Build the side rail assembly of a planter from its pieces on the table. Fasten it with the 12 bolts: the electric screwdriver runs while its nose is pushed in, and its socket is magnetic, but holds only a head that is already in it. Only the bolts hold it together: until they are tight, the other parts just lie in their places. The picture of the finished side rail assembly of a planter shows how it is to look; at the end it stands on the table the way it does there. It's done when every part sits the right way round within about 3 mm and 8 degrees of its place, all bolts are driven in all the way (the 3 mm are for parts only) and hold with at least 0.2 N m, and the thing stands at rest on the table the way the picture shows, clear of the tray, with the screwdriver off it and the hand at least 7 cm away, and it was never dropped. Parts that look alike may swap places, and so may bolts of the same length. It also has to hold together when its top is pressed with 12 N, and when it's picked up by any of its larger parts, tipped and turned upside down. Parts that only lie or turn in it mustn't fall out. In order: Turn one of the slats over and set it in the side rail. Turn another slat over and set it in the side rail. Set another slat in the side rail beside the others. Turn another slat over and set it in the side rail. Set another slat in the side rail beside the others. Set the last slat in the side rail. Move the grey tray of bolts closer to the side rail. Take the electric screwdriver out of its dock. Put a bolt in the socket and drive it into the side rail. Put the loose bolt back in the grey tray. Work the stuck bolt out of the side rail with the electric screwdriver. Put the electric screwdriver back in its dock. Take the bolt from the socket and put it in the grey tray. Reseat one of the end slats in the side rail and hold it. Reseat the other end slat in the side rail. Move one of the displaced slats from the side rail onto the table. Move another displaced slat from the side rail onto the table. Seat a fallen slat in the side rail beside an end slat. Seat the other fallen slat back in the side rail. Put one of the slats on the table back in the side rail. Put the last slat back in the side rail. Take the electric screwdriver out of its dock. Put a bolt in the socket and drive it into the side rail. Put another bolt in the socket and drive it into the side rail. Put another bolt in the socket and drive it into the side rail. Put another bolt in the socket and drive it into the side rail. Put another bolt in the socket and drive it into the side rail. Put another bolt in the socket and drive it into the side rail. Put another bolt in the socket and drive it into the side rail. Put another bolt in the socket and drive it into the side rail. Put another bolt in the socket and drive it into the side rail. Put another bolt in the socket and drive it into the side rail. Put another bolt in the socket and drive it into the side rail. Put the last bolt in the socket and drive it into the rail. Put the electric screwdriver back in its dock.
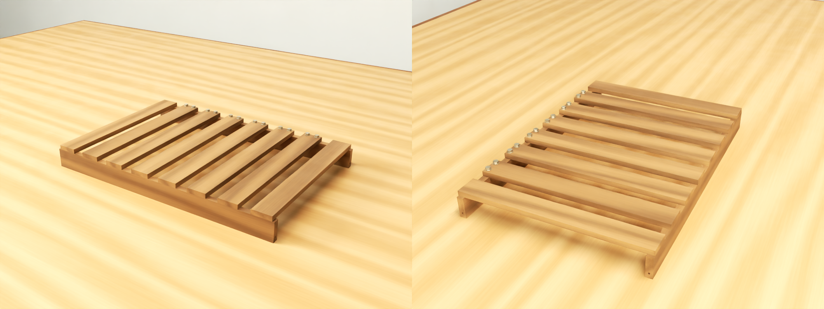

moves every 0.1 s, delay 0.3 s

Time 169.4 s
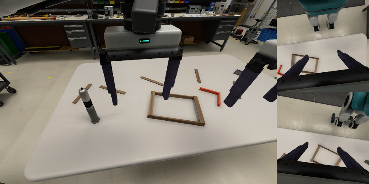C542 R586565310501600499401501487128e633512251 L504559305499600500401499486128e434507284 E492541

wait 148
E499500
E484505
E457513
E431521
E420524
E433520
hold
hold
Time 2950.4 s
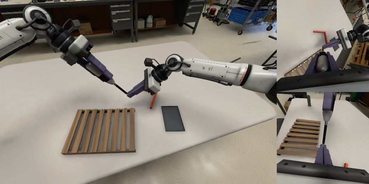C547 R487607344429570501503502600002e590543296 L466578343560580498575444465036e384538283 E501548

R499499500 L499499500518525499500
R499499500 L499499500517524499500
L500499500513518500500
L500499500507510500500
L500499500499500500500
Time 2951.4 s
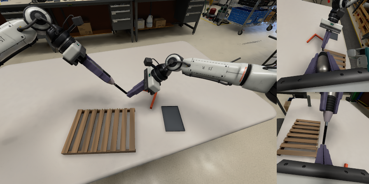C547 R486607344429570501503502600001e590543296 L465579343559581498537471412036e385540284 E501548

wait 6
R500501501500500500523
hold
hold
L500498500
hold
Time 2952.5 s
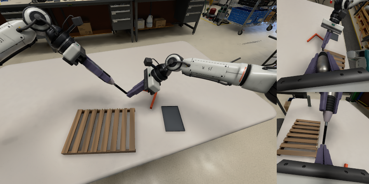C547 R486607344429570501503502600002e590543296 L465579343559580498539469413036e384540283 E501548

hold
R501499499
R504499499
R508499498500500500475 L501499499499499501500
R510499492500500499500 L502500499498497502500
R511501485 L504501498496494504500
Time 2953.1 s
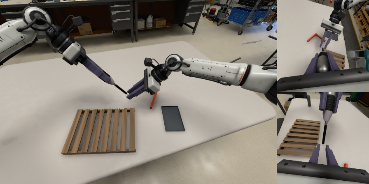C547 R486607344429570501503502600025e590543296 L465579343559581498539469413036e384540284 E501548

R509504476500499498500 L507502496493489508500
R506507466500498497500e514490493 L511504493491485511500
R503511458500498497500 L513504492490481514500
R500512454500498497500 L513504492490478515500
R499513453499497496500 L514504493491477515500
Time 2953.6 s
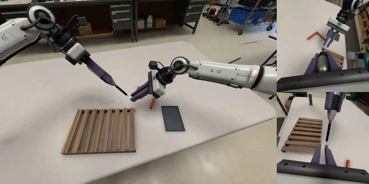C547 R491607339430571501503501600017e596542293 L466580342555583498546467418036e386539285 E501548

R498511455499497496500 L514504493492477515500
R497510459500498497500e498488502 L514504493493476515500
R497508466500499497500 L513503493495476514500
R498505476499499498500 L513503493496477514500
R498503485499499499500 L512504494498479513500
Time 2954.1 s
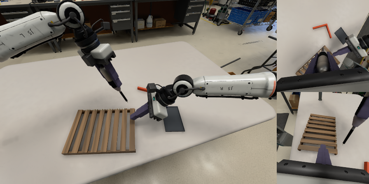C547 R492615314435576498498501600000e601538290 L475584338529596498584474453036e397532294 E501548

R500502493 L509506495499483510500
L505507496499488506500
L503505498500494503500
L501504499
L500501500500500500500
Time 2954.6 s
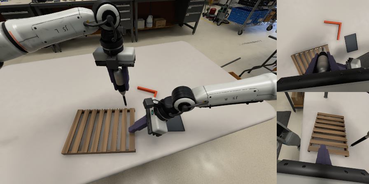C547 R491617302437578497497501600000e600534291 L481586334504600499600496492036e412526301 E501548

hold
hold
hold
hold
hold
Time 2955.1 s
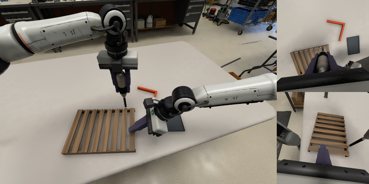C547 R491617302438578497497502600000e600534291 L482588334502600499600498497036e415526302 E501548

hold
hold
hold
hold
hold
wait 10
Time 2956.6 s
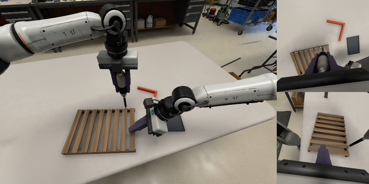C547 R491617302438578497497502600000e600534291 L482588334502600499600498497036e414526302 E501548

hold
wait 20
L500501500
L500503501
L500505501
L500506501
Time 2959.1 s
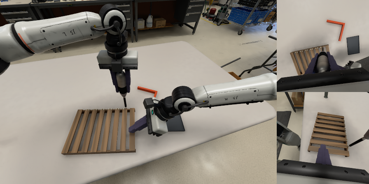C547 R491617302438578497497502600000e600534291 L482588334502600499600498497036e415526302 E501548

L500506501
L500505500
L500503500
L500502500
L500502500
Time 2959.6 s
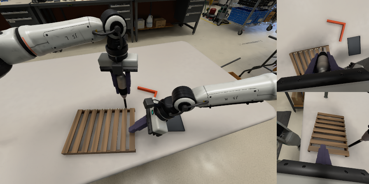C547 R491617302438578497497502600000e600534291 L482591335502600499600498497036e415528302 E501548

hold
hold
hold
hold
hold
hold
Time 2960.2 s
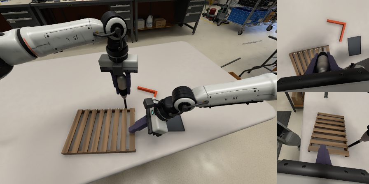C547 R491617302438578497497502600000e600534291 L482592335502600499600498497036e415528302 E501548

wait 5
L500500500
L500497499
L499496500
hold
L500499501
L500503500
L500504500
hold
hold
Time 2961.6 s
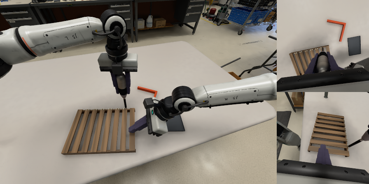C547 R491617302438578497497502600000e600534291 L482591335502600499600498497036e415528302 E501548

hold
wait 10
R499502500 L500501499
R499506500 L500503499
R500510499 L500503500
R500513499 L500502500499500500500
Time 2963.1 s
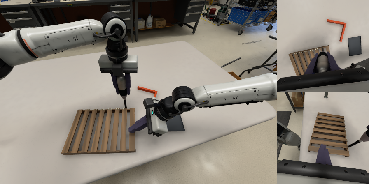C547 R491617302438578497497502600000e600534291 L482593335502600499600498497036e414529302 E501548

R500514500 L500502499
R500513500 L500504499
R500511499 L500505499
R500508500 L500505499
R500508500
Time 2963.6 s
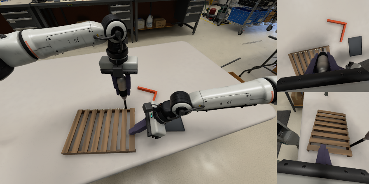C547 R491623302438578497497502600000e599537292 L482594335502600499600498497036e414529302 E501548

R500509500 L500505500
hold
hold
hold
L500504499
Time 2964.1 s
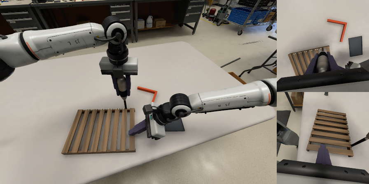C547 R490624302437577497497501600000e598539292 L482595335501600499600499497036e414530302 E501548

hold
hold
hold
hold
L499504499
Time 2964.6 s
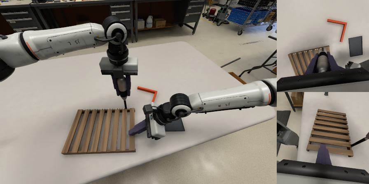C547 R490624302437577497497501600000e599539292 L482595335501600499600499497036e414530302 E501548

hold
hold
hold
hold
L500504500
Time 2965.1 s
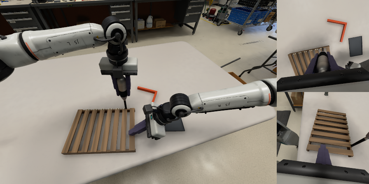C547 R490624302437577497497501600000e599539292 L482595335502600499600498497036e414530302 E501548

hold
hold
hold
hold
hold
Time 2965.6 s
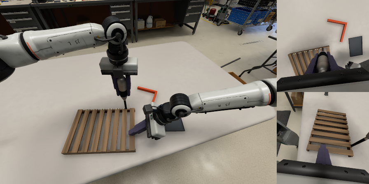C547 R490624302437577497497501600000e599539292 L482595335501600499600499497036e414530302 E501548

L500504499
hold
hold
hold
L500505499
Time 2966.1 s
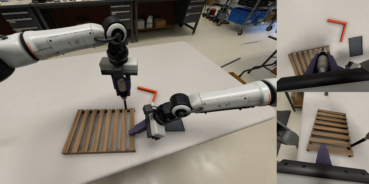C547 R490624302437577497497501600000e599539292 L482595335501600499600499497036e414530302 E501548

hold
hold
hold
hold
hold
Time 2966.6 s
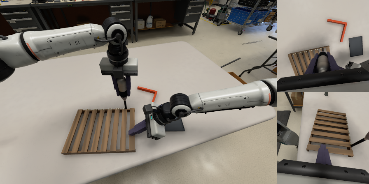C547 R490624302437577497497501600000e599539292 L482595335501600499600499497036e414530302 E501548

hold
L500504500
hold
hold
L499504499
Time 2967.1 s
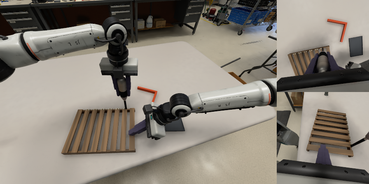C547 R490624302437577497497501600000e599539292 L482595335501600499600499497036e414530302 E501548

hold
hold
hold
L500504499
hold
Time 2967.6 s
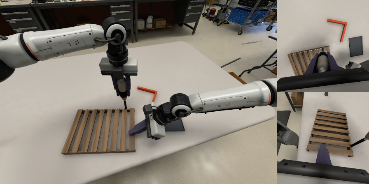C547 R490624302437577497497501600000e599539292 L482596335502600499600498497036e414530302 E501548

hold
hold
L500504499
L500505500
hold
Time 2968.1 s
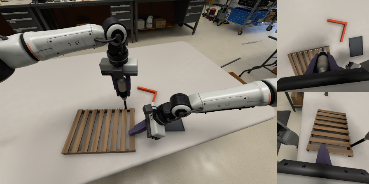C547 R490624302437577497497501600000e599539292 L482596335501600499600499497036e414530302 E501548

hold
L499505499
hold
hold
hold
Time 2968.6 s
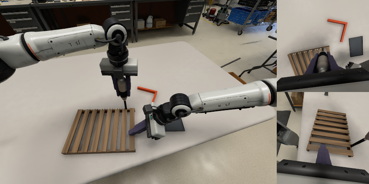C547 R490624302437577497497501600000e599539292 L482596335501600499600499497036e414530302 E501548

hold
L500505499
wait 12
R501509501 L500501499
L499498499
L498498499499500498500
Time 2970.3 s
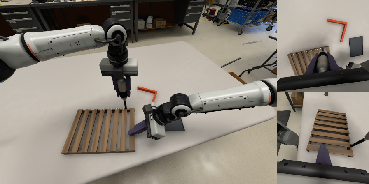C547 R490624302437577497497501600000e599539292 L482596335501600499600499497036e414530302 E501548

L495498499499500495500
L493498499498500493500
L493499500498500492500
L496499500
L499498499
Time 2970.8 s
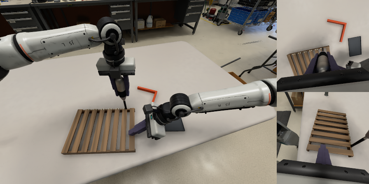C547 R490624302437577497497502600000e599539292 L480595335506600500600494498036e411531301 E501548

hold
hold
hold
hold
hold
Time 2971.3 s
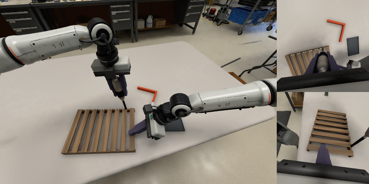C547 R490624302437577497497502600000e599539292 L479595335512599500599488498036e406532299 E501548

hold
hold
hold
hold
hold
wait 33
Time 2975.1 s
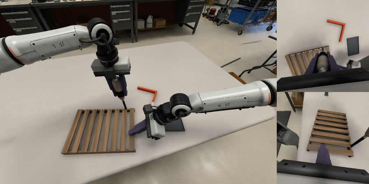C547 R490624302436577497497502600000e599539292 L479595335512599500599488498036e406532299 E501548

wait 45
L504498499498500503500
L510498499499500509500
L510498499499501509500
L505499500
L501500500
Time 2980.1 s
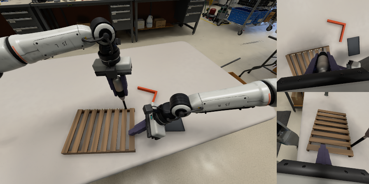C547 R490624302437577497497501600000e599539292 L479595335510600499599490498036e408532300 E501548

hold
hold
hold
hold
hold
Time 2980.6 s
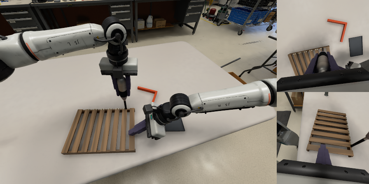C547 R490624302436577497497501600000e599539292 L482595335501600499600499497036e414530302 E501548

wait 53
L499499500498500498500
L496499500498500495500
L490499499498500489500
L484500499499500484500
L482501499498500482500
L483502500498500482500
L486501500498500484500
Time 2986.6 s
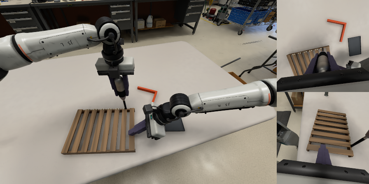C547 R490624302436577497497501600000e599539292 L479595335509600499600491497036e408532300 E501548

L490499500498500487500
L496496500498501493500
L498494501
L499491501500500500500
L500490501
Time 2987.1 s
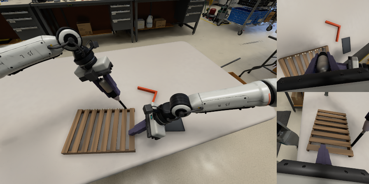C547 R490624302437577497497501600000e599539292 L471596335539592498592461498036e389540288 E501548

L499491501
L499492501
L499495501
hold
hold
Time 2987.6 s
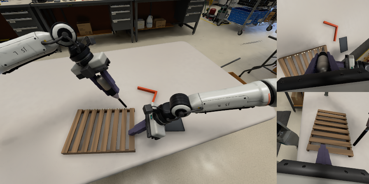C547 R490624302436577497497501600000e599539292 L471592335540591497591460498036e388538288 E501548

hold
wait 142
R502509500 L499499501
R502508500 L493497501
R502506500 L486495501500500501500
R502503499 L474491501500500503500
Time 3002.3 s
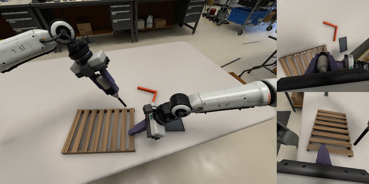C547 R490624302436577497497501600000e599539292 L470591335540591497591460498036e388538288 E501548

R502501499500500498500 L463487501500500505500
R501497499 L454485501500500506500
R501493500 L448484501500500507500
R501490500 L447484500500500507500
R503489500 L448485500500500507500e486488484
